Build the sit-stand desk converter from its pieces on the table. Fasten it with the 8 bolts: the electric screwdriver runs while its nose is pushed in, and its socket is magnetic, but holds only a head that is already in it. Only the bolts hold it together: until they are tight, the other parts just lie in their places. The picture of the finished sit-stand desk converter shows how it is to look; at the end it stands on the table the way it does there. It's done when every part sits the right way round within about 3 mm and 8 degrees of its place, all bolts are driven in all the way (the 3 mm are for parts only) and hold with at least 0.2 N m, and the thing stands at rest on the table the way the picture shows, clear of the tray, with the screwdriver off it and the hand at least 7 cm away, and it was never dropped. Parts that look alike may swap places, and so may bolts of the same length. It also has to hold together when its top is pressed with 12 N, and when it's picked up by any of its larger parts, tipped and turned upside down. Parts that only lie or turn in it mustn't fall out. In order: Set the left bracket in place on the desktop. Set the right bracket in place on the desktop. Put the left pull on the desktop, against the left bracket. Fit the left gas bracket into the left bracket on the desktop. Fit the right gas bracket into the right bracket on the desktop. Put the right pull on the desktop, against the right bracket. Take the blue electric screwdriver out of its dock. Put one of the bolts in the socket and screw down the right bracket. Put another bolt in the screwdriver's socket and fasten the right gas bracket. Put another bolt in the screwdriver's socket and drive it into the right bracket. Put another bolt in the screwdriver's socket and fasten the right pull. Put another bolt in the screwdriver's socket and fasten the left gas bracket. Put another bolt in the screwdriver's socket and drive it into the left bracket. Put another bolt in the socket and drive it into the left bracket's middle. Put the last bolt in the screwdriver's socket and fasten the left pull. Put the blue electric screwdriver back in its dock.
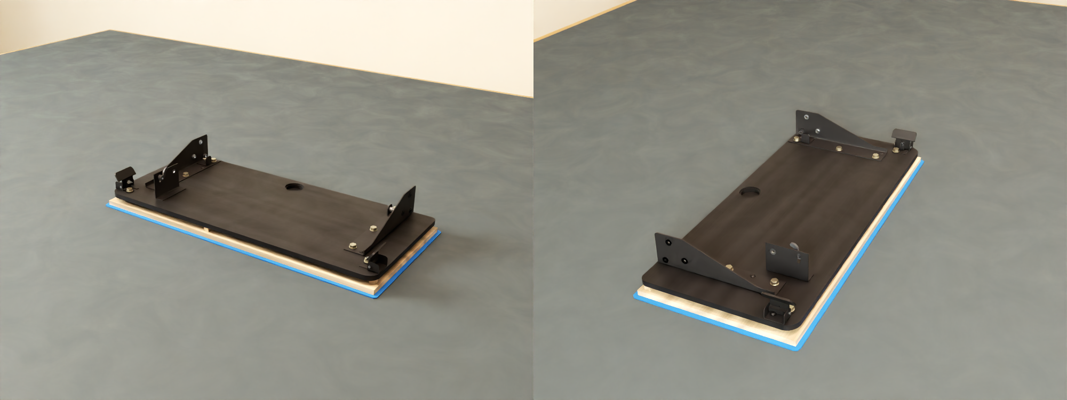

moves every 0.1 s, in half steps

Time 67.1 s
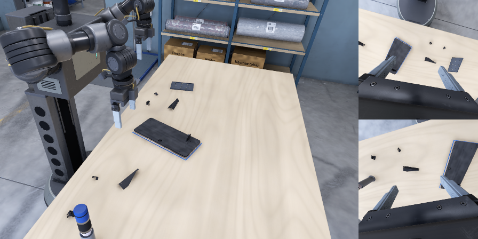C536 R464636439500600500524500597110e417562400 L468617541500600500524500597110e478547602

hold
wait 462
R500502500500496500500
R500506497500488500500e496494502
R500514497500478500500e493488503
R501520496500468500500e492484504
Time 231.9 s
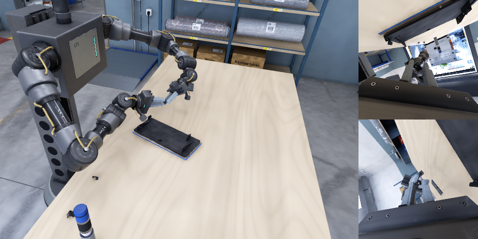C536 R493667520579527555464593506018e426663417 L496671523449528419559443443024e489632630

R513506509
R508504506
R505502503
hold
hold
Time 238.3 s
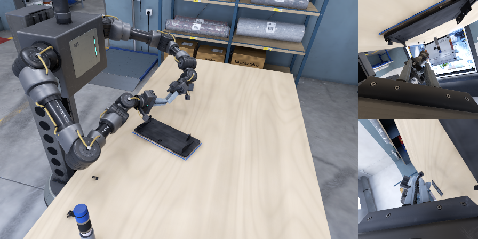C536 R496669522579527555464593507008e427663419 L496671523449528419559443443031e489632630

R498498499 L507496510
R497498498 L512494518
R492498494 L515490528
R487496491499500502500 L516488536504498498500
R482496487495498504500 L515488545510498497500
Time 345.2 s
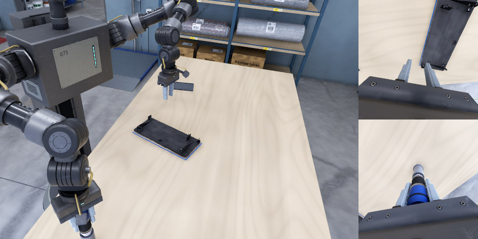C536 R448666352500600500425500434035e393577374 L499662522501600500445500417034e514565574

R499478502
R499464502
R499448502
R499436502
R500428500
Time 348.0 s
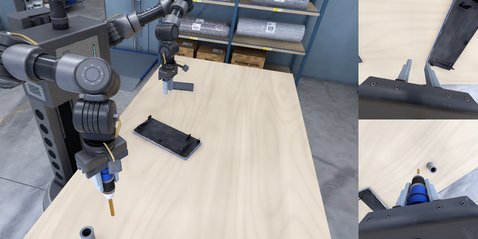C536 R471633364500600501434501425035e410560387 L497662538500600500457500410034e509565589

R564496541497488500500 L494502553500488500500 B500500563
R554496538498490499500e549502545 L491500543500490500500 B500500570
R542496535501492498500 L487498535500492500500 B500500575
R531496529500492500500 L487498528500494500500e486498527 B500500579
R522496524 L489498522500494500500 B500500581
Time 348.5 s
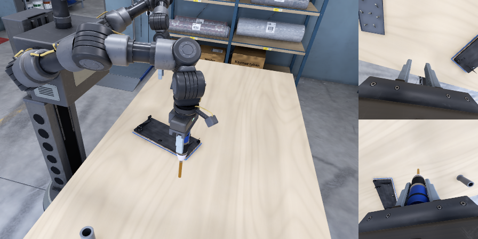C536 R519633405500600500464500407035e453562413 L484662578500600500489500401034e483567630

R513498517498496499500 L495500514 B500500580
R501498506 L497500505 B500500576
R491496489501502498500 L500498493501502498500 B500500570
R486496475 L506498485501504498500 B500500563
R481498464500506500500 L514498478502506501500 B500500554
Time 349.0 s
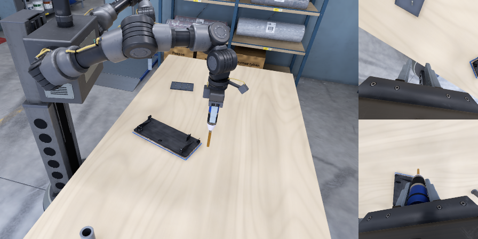C536 R543632443500600500489500401035e478562437 L467662602501600500515500401034e450567654

R477498456500508500500 L520500475500508500500 B500500543
R474498447500510500500 L527500470500510500500 B500500530
R469498436502512501500 L528498464500510500500 B500500517
R467498429502512501500 L531498461500510500500
R467498432500510500500 L531498463500510500500
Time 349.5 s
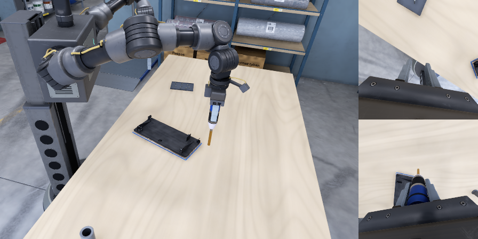C536 R542633441500600500487500401035e482560432 L468662601500600500514500401034e445565653

R475496453500508500500 L523498472500510500500
R483496476 L512500487
R491496491500502500500 L505500496
R497496500 L502500501
hold
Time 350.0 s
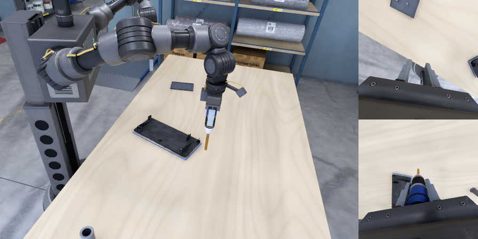C536 R539633436500600500484500401035e478559424 L471662598500600500510500401034e449565649

hold
hold
hold
hold
hold
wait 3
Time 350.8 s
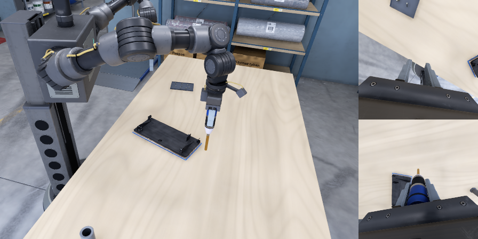C536 R539633436500600501484501401035e478559424 L471662598500600500510500401034e449565649

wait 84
L502502501
L508506506
L519512514500498500503
L534522524500494500503
L549532535500492500497
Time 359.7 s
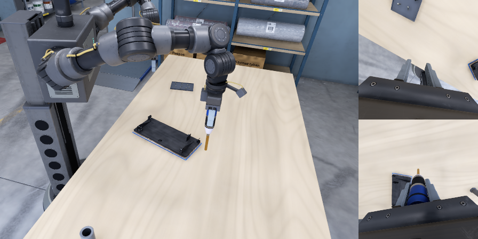C536 R539633436500600501484501401035e478559424 L475664601500600500512500401037e450568650

L563540543501490498500
L574546551501490498492
L578550553501490498500
L576550552501488498500e519552504
L574552548500488497500e520560502
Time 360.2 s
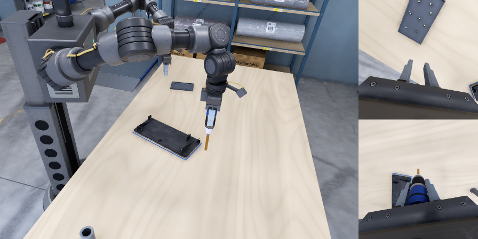C536 R539633436500600501484501401035e478559424 L493676613500600500521500402029e454579651

L563552543500490497497
L549554535501494498500
L532552523501496498500
L519550511
L509546504
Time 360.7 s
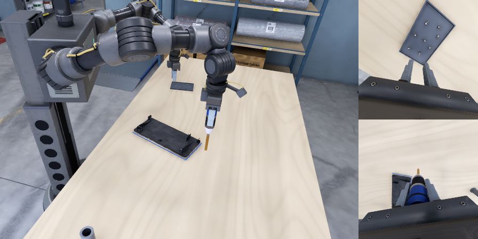C536 R539633436500600501484501401035e478559424 L504690621500600500526500404026e459590650

L503542502
L500532500
L498520499
L497512500
hold
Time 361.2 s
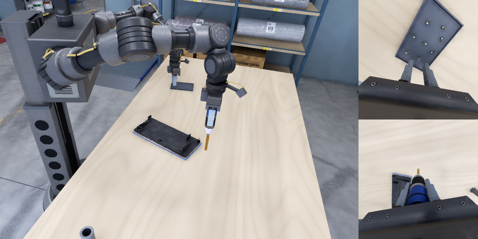C536 R539633436500600501484501401035e478559424 L504697621501600500526500404026e460595649

hold
L500498500
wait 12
L500500500500500500495
L500502500
L500504500500502500486
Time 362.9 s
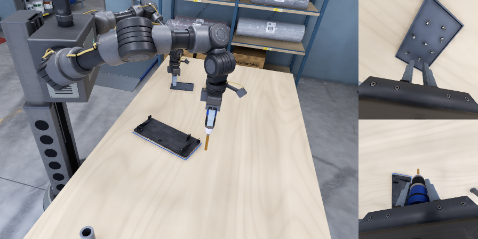C536 R539633436500600501484501401035e478559424 L505697621501600500526500404021e460595649

L497508500500504500500
L497514500500508500500
L498516499
L500514500500504500500
L500510500
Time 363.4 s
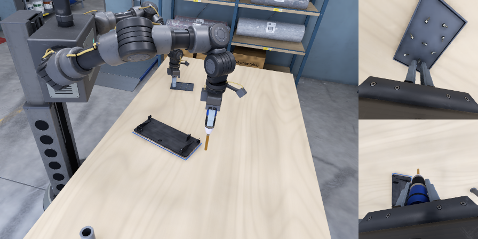C536 R539633436500600501484501401035e478559424 L504701621501600500522500402012e461597649

L500506500500502500503
L500504500500500500488
hold
hold
hold
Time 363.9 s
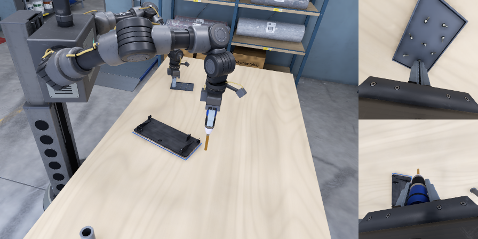C536 R539633436500600501484501401035e478559424 L505701621501600500522500402002e461597648

hold
hold
hold
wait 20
R499498504 L499502502
R495496511500502500500 L499498502
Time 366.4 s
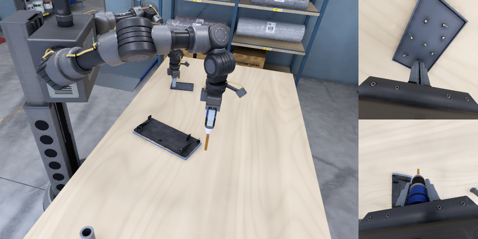C536 R539633436500600501484501401035e478559424 L505701621501600500522500402002e461597648

R491496523500506500500e493490503 L499494502
R481494540500512500500 L499484502
R472494559500516500500e491482506 L497474500
R466492579500522500500e489474512 L498464499
R460492590500524500500 L498460499
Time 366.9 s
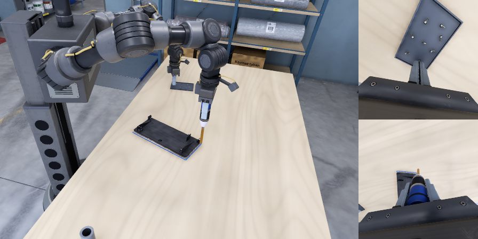C536 R534632448500600500472500404035e476555425 L504696621501600501522500402002e460595649

R457494597500526500500 L500456500
R456496599502528501500e500482527 L499458494496504499500
R455496601502528501500 L498460482491512499500
R455494601500528500500e502484541 L496466465482522497500
R455496601500528500500 L495474442473534493500
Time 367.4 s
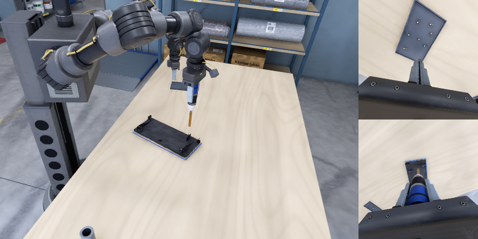C536 R524631470500600500452500412035e476552432 L504687618502600496516496401002e457589651

R457496602502528501500e503482554 L492482423465546487500e477502525
R458496600502528501500 L490488401457556481500
R457494597500528500500e504484562 L487492392450560477500
R456494599500528500500 L485492383448562470500
R458494600500528500500 L488490386448560463500
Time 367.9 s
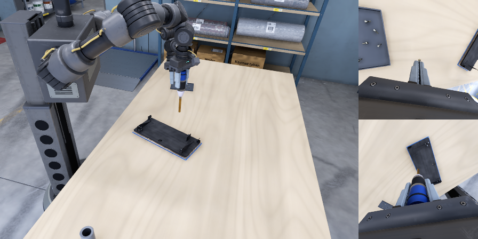C536 R512631498501600500430500429035e478548447 L502683592507590456464462415002e452594658

R458496600500528500500 L487490385448558455500
R459496598500528500500 L487488385449554451500
R460494597502528501500e492488580 L487486387450548447500e498564503
R461498592502526501500e484484580 L487484387450544442500
R466502582500522500500 L485484391451540438500
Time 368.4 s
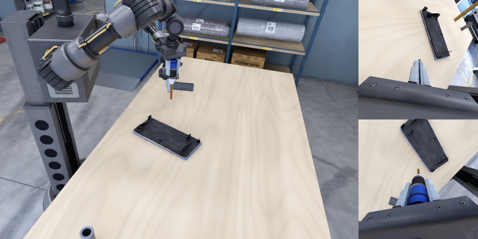C536 R501630524500600500415500448035e477547466 L499680563510559420415463462002e451609659

R472510566500518500500 L487486395453532439500
R482514546500512500500 L493488404458524445500
R489514526502508501500 L495492415467518457500
R495510511 L498492427478512469500
R496506502 L497494439485506480500
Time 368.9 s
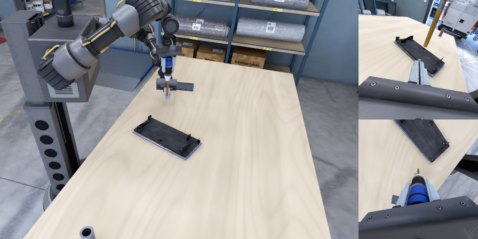C536 R497634535500600500410500457035e478550476 L497677540509526404401495489002e455626652

L500496456493502490500
L500500473498500496500e516506482
R500498500 L502500484
L501500488
hold
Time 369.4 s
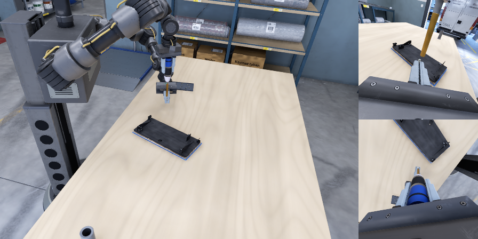C536 R497634535500600500410500457035e478550476 L497676533510523403401500490002e458629647

hold
hold
hold
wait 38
R500502497
R502504494
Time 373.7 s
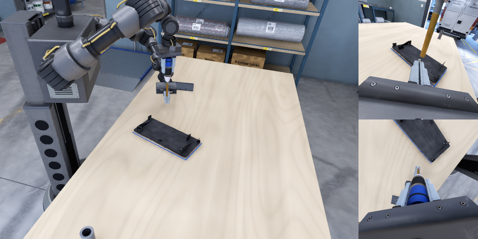C536 R497634534500600500410500457035e478551475 L497676533510523403401500490002e458629647

R503508492
R503510492
R500510493
R501508496
R500504497
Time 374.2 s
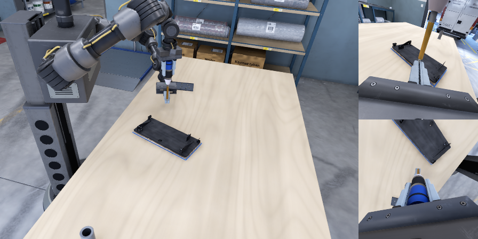C536 R497637533500600500410500457035e479552474 L497676533510523403401500490002e458629647

R500504497
R500502500
hold
R500498500
R500498500
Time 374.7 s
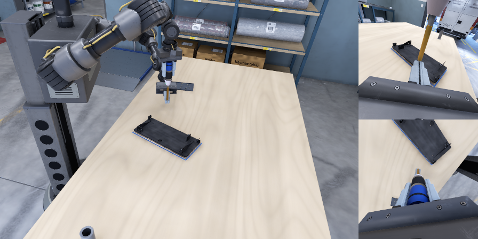C536 R498638533499600500410500457035e480553474 L497676533510523403401500490002e458629647

hold
R499498502
R497498500
hold
R497498498501500498500
R500500497
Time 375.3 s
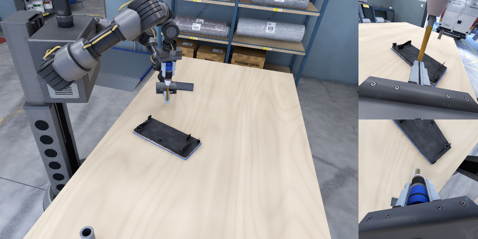C536 R497638533500600500410500457035e480553474 L497676533510523403401500490002e458629647

hold
R502500501500488500500
R500498503500456500500e491486509
R499498502498426499500
R498498499501412498500
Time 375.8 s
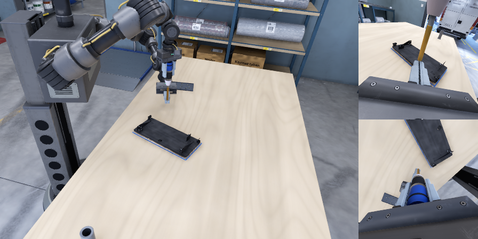C536 R498638533500600500426500433035e478551475 L497676533510523403401500490002e458629647

R498500499501412498500
R501500498500414500500e485482507
R500498500500414500500
R499498502501412498500
R497498500500418497500
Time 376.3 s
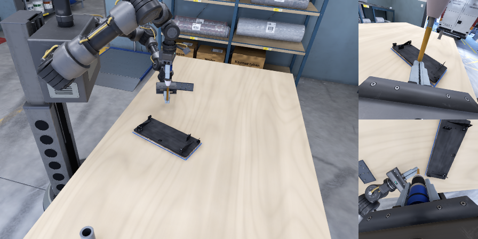C536 R497639533500600500494500400035e475547476 L497676533510523403401500490001e458629647

R500498500498436499500
R500500500500460500500
R500500500500480500500
hold
hold
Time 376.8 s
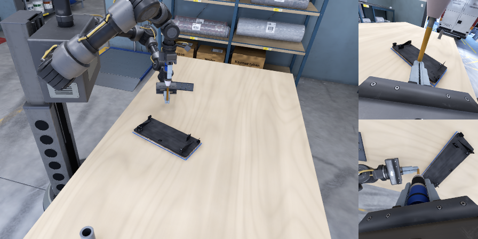C536 R497639533500600500527500404035e474546477 L497676533510523403401500490001e458629647

hold
hold
hold
hold
hold
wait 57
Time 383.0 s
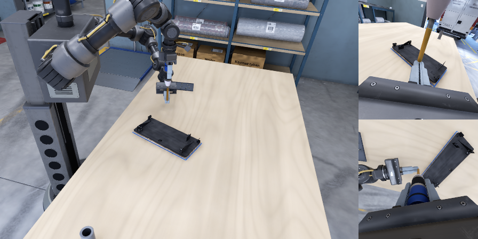C536 R497639533500600500527500404035e474546477 L497676533510523403401500490001e458629647

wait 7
L500500500500500500515
L500500500500500500513
hold
hold
hold
hold
R500496500 L499498502
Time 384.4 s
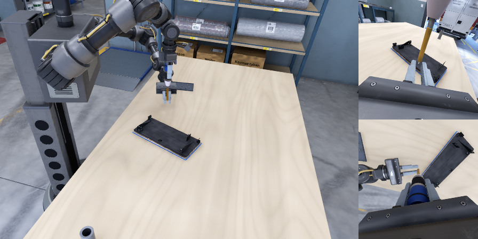C536 R497639533500600500527500404035e474546477 L497676533510523403401500490014e458629647

R500492500 L498498506
R500490497 L498496513
R500486493 L496494522
R504486484e494488488 L499494536503500500500
R511488471 L501494550507500500500
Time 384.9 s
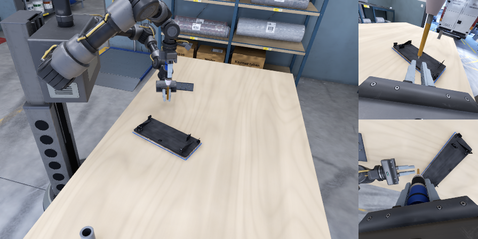C536 R498637531500600500527500404035e473544476 L497675537510523403401500490014e456627650

R518496454 L509496563514500501504
R527504435 L518500574523502499500
R533510420 L528506584534502500503
R537516411e508504437 L537510593544502500500
R538518406 L542516599550504499500
